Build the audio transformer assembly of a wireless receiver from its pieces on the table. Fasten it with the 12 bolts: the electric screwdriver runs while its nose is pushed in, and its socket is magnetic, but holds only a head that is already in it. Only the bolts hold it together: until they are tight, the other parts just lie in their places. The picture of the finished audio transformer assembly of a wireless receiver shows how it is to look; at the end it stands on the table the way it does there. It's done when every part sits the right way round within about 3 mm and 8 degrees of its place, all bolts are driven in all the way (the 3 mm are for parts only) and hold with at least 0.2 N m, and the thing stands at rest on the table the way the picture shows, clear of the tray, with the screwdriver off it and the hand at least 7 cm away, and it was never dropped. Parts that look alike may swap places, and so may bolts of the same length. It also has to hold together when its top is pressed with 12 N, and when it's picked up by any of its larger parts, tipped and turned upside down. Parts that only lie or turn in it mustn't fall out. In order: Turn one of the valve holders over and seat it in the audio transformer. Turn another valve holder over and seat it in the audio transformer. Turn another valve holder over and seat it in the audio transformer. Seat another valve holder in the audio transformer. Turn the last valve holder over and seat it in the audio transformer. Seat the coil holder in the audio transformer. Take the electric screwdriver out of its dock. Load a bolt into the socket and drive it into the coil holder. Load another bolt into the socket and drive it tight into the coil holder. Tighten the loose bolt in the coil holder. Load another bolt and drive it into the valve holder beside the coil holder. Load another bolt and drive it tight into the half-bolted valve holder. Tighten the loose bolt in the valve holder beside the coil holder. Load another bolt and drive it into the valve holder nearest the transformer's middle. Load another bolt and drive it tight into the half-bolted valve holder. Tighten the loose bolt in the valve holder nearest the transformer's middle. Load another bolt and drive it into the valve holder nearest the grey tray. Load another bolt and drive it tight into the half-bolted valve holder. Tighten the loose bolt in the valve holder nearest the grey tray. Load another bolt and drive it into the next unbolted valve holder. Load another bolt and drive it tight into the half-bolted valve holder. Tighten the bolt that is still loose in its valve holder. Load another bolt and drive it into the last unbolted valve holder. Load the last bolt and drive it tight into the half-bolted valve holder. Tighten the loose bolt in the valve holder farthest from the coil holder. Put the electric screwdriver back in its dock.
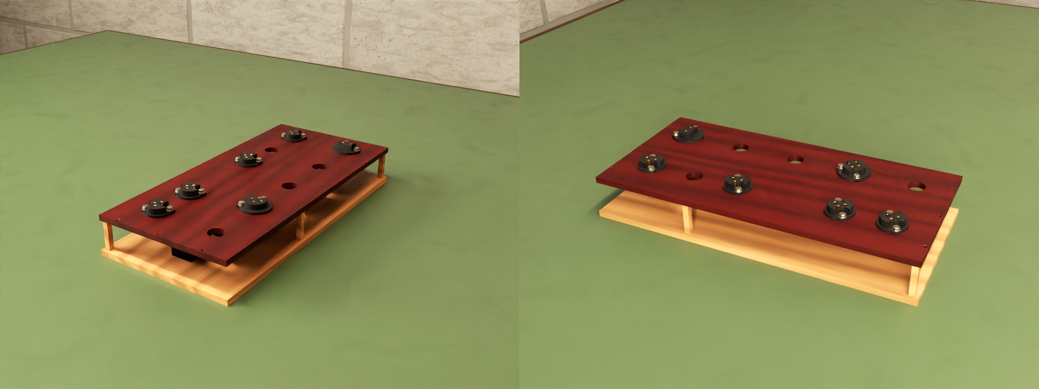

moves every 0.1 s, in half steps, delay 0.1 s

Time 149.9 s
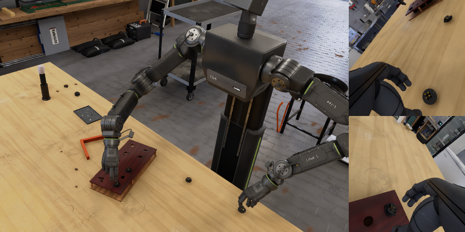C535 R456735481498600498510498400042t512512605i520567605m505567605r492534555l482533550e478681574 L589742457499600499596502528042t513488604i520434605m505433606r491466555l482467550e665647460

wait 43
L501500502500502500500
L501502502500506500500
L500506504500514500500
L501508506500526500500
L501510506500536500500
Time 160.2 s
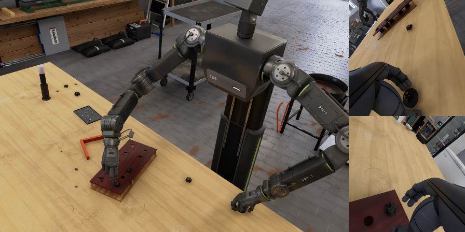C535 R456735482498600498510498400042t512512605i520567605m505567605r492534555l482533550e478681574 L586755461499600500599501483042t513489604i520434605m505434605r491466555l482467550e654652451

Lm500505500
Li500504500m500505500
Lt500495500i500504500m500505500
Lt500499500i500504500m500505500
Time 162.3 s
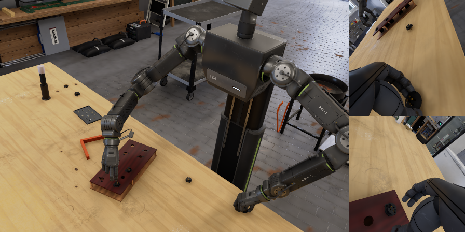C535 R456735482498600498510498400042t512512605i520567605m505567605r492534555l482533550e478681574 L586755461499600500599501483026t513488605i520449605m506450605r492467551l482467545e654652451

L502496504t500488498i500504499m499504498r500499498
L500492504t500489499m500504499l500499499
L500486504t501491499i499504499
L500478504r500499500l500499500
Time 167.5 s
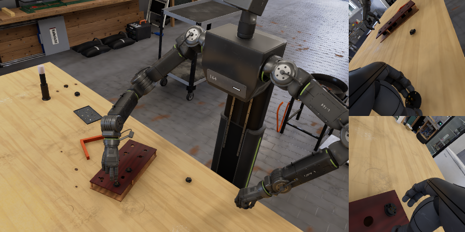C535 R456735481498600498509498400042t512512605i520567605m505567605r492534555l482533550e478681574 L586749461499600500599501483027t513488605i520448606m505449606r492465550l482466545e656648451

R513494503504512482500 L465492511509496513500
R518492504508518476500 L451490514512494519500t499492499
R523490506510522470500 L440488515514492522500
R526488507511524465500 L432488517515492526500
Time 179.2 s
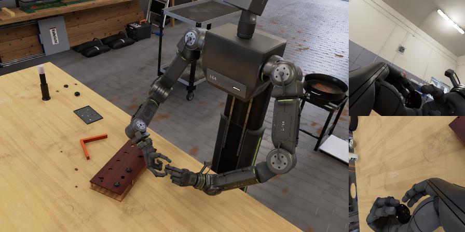C535 R508722481592505460474582449039t512513605i520565605m505565605r492534555l482533550e498696583 L510722478407499537528564572026t513488605i520448606m505449606r492465550l482466545e611692467

Rt500505500i500495500m500495500
Rt500505500i500495500m500495500
Rt500502500i500495500m500494500
Ri499500499m500499499
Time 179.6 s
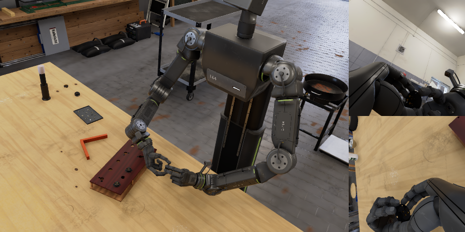C535 R508722481592505460474582449028t513518605i520559605m505559606r492534555l482533550e498696583 L510722478407499537528564572026t513488605i520448606m505449606r492465550l482466545e611692467

Ri499500500l500500499
Rr500500499
Rt500502499
hold
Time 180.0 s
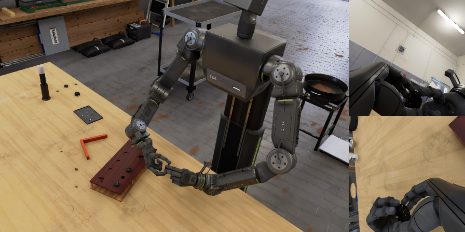C535 R508722481592505460474582449029t513518605i520560606m505559605r492534555l482533549e498696583 L510722478407499537528564572026t513488605i520448606m505449606r492465550l482466545e611692467

hold
hold
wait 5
Rt500503500m500499500 Lt500493500i499503499
Rr500500499 Lt500497500i500501500m500501500
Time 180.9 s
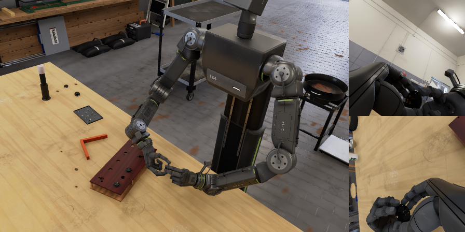C535 R508722481592505460474582449029t513518604i520559606m505559605r492534554l482533549e498696583 L509722478407499537528564572026t513488605i520448606m505449606r492465550l482466545e611692467

Ri500498499l500500499 Lt500501500i500499500m500499500
hold
Rm500498500r500500499 Lt500502500i500498500m500498500
Ri500499500 Lt500502500i500497500m500497500
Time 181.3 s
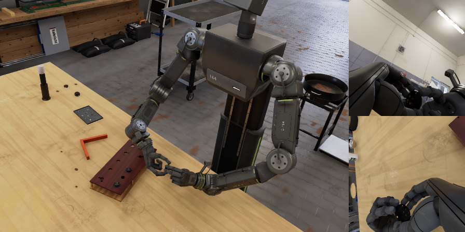C535 R508722481592505460474582449028t512518605i520559605m505559605r492534553l482533548e498696583 L510722478407499537528564572029t513489605i520447606m505448606r492465550l482466545e611692467

Lt500504500i500495500m500495500
Lt500502500i500490500m500489500r500501502l500501502
Rl501501499 Lt500499500r500502503l500501503
Lt500496499m500494499r500501504l500501503
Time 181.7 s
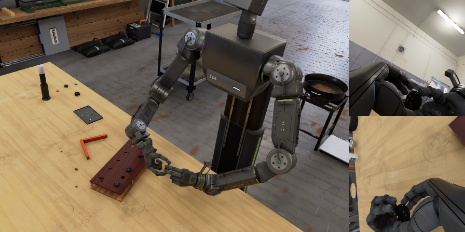C535 R508722481592505460474582449028t512518605i520559605m505559606r492534553l482533548e498696583 L510722478407499537528564572040t513492605i520439606m505440606r492465551l482467546e611692467

Li500497499m500497499r500501502l501501502
L504500500i500497500m500497500r500500502l501500502
L509500500t499499500m500497500
L514500497
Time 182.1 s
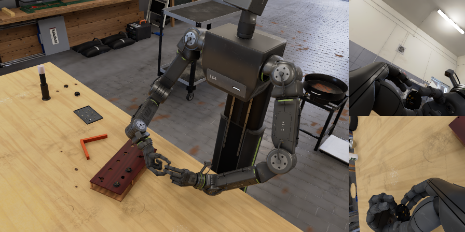C535 R508722481592505460474582449028t512518605i520559605m505559606r492534553l482534547e498696583 L510722478407499537528564572041t513489604i520435605m505435605r492467554l482468549e611692467

L518500495
L522500491
L529500490
L530500489
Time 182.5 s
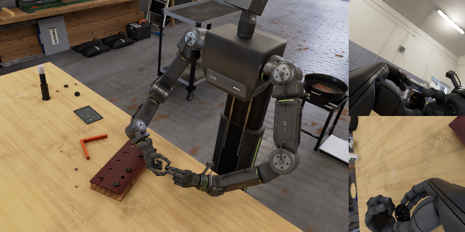C535 R508722481592505460474582449028t512518605i520559605m505559606r492534553l483534547e498696583 L513722477407499537528564572042t512488604i520433606m505433605r492466555l483467550e613692467

L527500491
L519502493
hold
L504500500
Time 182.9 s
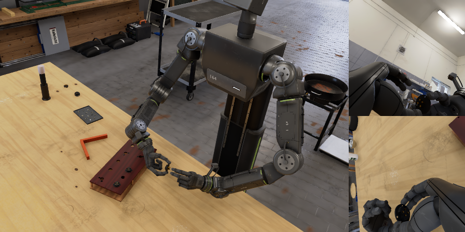C535 R508722481592505460474582449028t512518605i520559605m505559606r492534553l483534547e498696583 L517722475407499537528564572042t512488604i520433606m505433605r492466555l483467550e616691465

hold
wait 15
R498500505500500504500 L504498500498502496500
R493500508502498508500 L509498495496504493500
R486502516504498516500 L513498491495506487500
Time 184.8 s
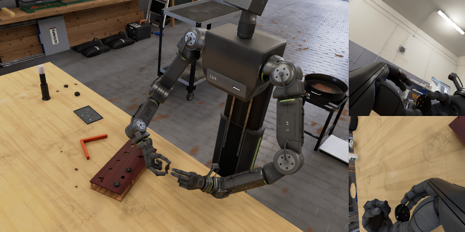C535 R508722481592505460474582449028t512518605i520559605m505559606r492534553l483534547e498696583 L517722475407499537528564572042t512488604i520433606m505433605r492466555l483467550e617690465

R480504522505496522500 L518498486494510483500
R471506531507494530500 L525500483492514475500
R463506537508492537500 L529500478491516469500
R458508542509490540500e461474529 L532498475489518465500e540438446
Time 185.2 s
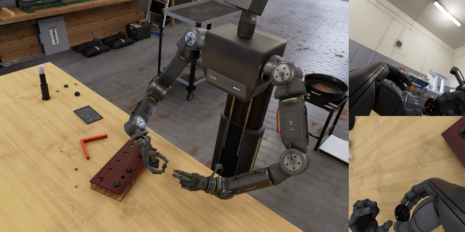C535 R505723484591514462467580450028t512518605i520559605m505559606r492534553l483534547e495695586 L519723474409507540536563569042t512488604i520433606m505433605r492466555l483467550e621686461

R456508545509490543500 L535498471487518462500
R454508546509490543500 L540498468486516460500
R457508547509490543500 L543500466486514460500
R457508547509490545500 L545500466484512461500
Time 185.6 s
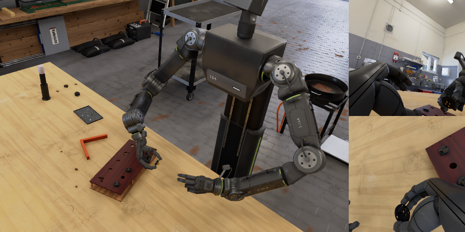C535 R497726492586540469449572452028t512518605i520559605m505559606r492534553l482534547e489690591 L525723469418532548557557559042t512488604i520433606m505433605r492466555l483467550e628676452

R458510546509490545500 L543502466483512459500
R458510546509490545500 L543500465483510459500
R458512544509490545500 L543500465482508460500
R456510545509490545500 L544498464480504461500
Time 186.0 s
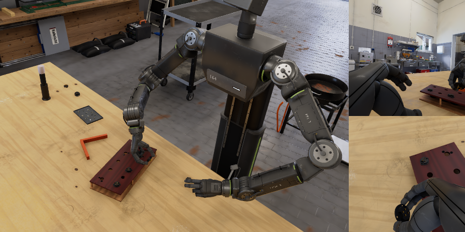C535 R489728500574563476435559452028t512518605i520559605m505559606r492534553l482534547e485686597 L533725463432554550573546550042t512488604i520433606m505433605r492466555l483467550e635665447

R456510545509490545500 L546498463479502459500
R458510546510490542500 L546496463479500459500
R458510546510490542500 L547494465477500460500
R461510547509490545500 L546494467478498462500
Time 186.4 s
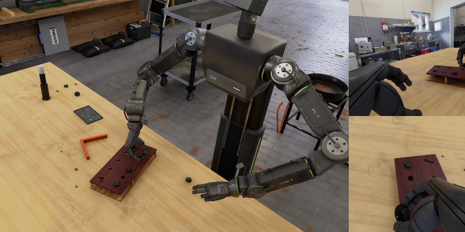C535 R481731507557581484424543451028t512518605i520559605m505559606r492534553l482534547e482683602 L541725456448574543583533544042t512488604i520433606m505433605r492466555l483467550e642656446

R461512547509490545500 L547494469476496463500
R463512546509490545500 L551494467476494463500
R463512546509490545500 L554492465475492464500
R464512543509490543500 L552490462473490465500
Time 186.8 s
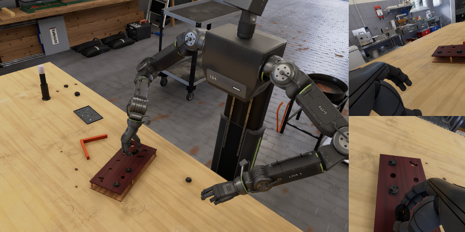C535 R474733514538592491419528449028t512518605i520559605m505559606r492534553l482534547e482680607 L548725451463587533588521542042t512488604i520433606m505433605r492466555l483467550e650655450

R466514542508490541500 L550490461473488465500
R468518539508492537500 L550490461472486467500
R473522534508494532500 L549490464473486469500
R480522526506496524500 L543490469476488472500
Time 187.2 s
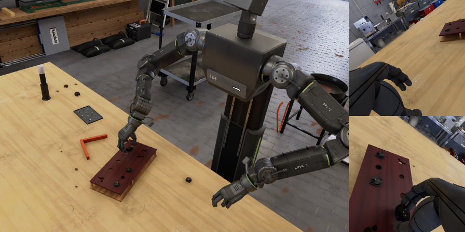C535 R466736522512599497417508444028t512518605i520559605m505559606r492534553l482534547e482678612 L559724443483597516588508546042t512488604i520433606m505433605r492466555l483467550e655651452

R487520518504496516500 L534490474481490476500
R492516511 L526492480485492483500
R496512506 L520494485489494488500
R499506503 L512496494
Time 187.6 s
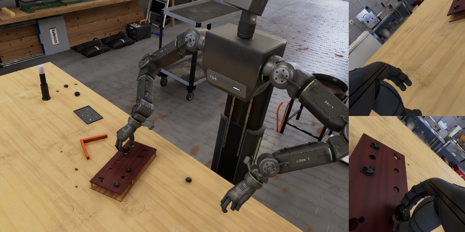C535 R463739526501600500418501443028t512518605i520559605m505559606r492534553l482534547e483678613 L565723438496600504586502551042t512488604i520433606m505433605r492466555l483467550e656649452

L507498496
L503500501499500498500
L503500501
hold
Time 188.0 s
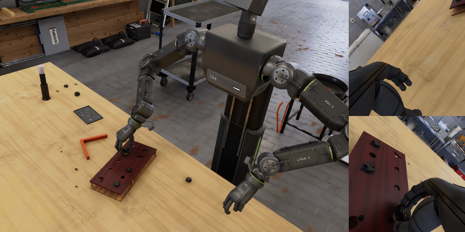C535 R462741526500600501418500442028t512518605i520559605m505559606r492534553l482534547e484678613 L567722436500600500585500552042t512488604i520433606m505433605r492466555l483467550e656648452

L501498502
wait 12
Rm500498499
hold
hold
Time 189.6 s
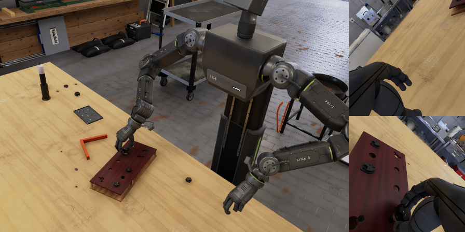C535 R462741526500600500418500442028t512518605i520559605m505559605r492534553l482534547e484679613 L567722436500600500585500552042t512488604i520433606m505433605r492466555l483467550e656648452

hold
R501502502m500499500
R503508501499496503500
R504512503
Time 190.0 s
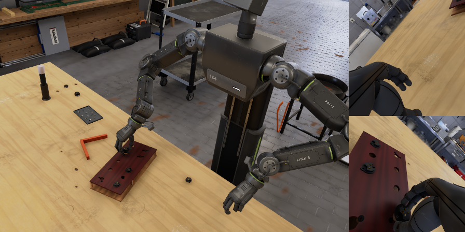C535 R462741526500600500418500442028t512518605i520559605m505559605r492534553l482534547e484679613 L567722436500600500585500552042t512488604i520433606m505433605r492466555l483467550e656648452

R502512504
R502510504500498500500
R501510502
R501508502
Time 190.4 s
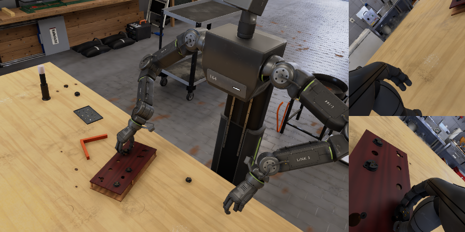C535 R463743526499600500419499441028t512518605i520559605m505559606r492534553l482534547e484679614 L567722436500600500585500552042t512488604i520433606m505433605r492466555l483467550e656648452

R500506500
hold
R501502502
hold
hold
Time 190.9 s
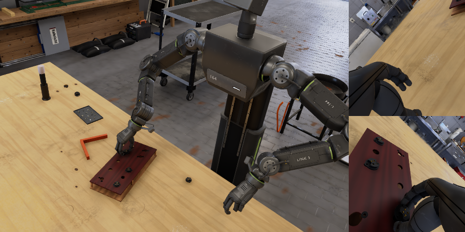C535 R463744526499600500420500441028t512518605i520559605m505559606r492534553l482534547e485680613 L567722436500600500585500552042t512488604i520433606m505433605r492466555l483467550e656648452

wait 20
R501500502
Rt500502500
Rt500501500i500499500m500499500
Rt500499500i500501500m500501500
Rt500498500i500502500m500502500
Rt500497500i500503500m500503500
Rt500496500i500503500m500503500
Rt500495500i500503500m500504500
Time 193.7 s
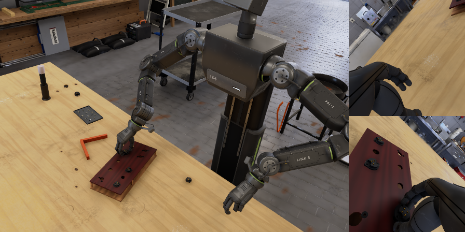C535 R463744526499600500420500441031t512517605i520561605m505561606r492534553l482534547e485680613 L567722436500600500585500552042t512488604i520433606m505433605r492466555l482467550e656648452

Rm500504500
Rt500497500
Rt500498500m500502500
R501498502
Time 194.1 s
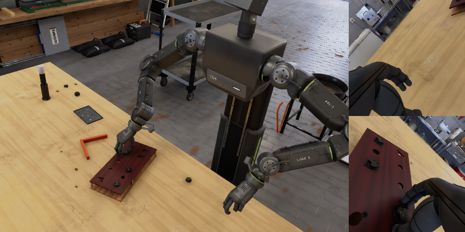C535 R463744526499600500420500441039t512513605i520564605m505565605r492534553l483534547e485680613 L567722436500600500585500552042t512488604i520433606m505433605r492466555l483467550e656648452

R501494502
R501488502
R501484502t500501500m500499500r500500501l500499501e490488503
R500478504t501499500i500503500m500502500r500500502l500499502
R504470512
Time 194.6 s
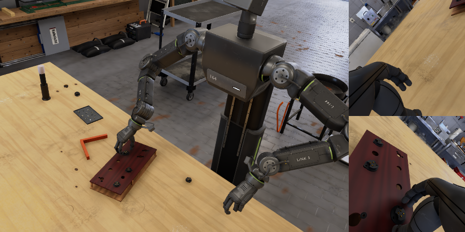C535 R463742526499600500420500441039t512513605i520564605m505565605r492534553l483533548e484679614 L567722436500600500585500552042t512488604i520433606m505433605r492466555l483467550e656648452

R506464517i500502500m500501500r500500502l500500502
R506466521
R506472520
R505482513
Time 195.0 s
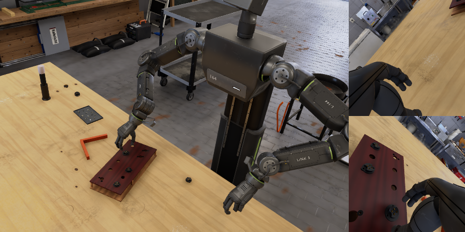C535 R463737529499600500420499441042t513512605i520567605m505566605r492534555l483533550e482675616 L567722436500600500585500552042t512488604i520433606m505433605r492466555l483467550e656648452

hold
hold
hold
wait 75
B499504500
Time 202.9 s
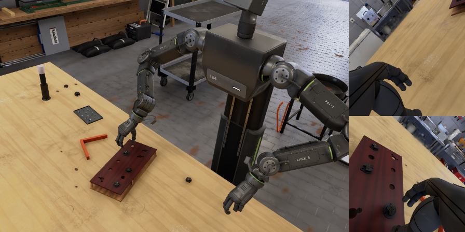C535 R464735530499600500420500441042t513512605i520567605m505566605r492534556l483533550e482673618 L567722436500600500585500552042t512488604i520433606m505433605r492466555l483467550e656648452

B497515500
B494529500
B491542500
B489550500
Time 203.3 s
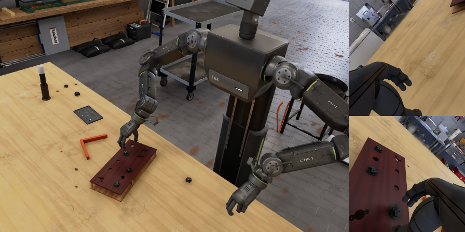C535 R466736528500600500420500441042t513512605i520567605m505566605r492534556l483533550e487673614 L570722434501600500585499552042t512488604i520433606m505433605r492466555l483467550e662648448

B489554500
B489553500
B490548500
B492539501
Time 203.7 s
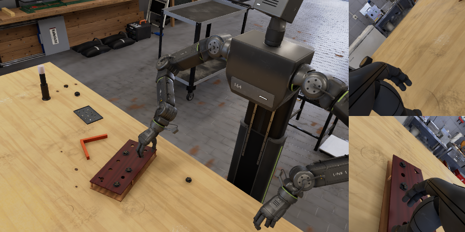C535 R490735514499600501420500441042t513512605i520567605m505566605r492534556l483533550e507673602 L593722420500600500585500552042t512488604i520433606m505433605r492466555l483467550e681648436

R496500505 B495526501
B498512500
hold
hold
